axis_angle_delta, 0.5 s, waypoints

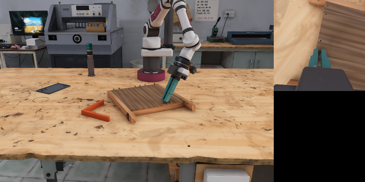R 479 49 53, 19 -41 -89, -85 -53 6, 6. Camera 1349 -32 384, -94 -4 -33, -4 100 -1

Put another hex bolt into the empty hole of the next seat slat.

position: 0.0 0.0 -0.2; rotation: 0.80 0.56 0.21 0.9; gripper: 0.6
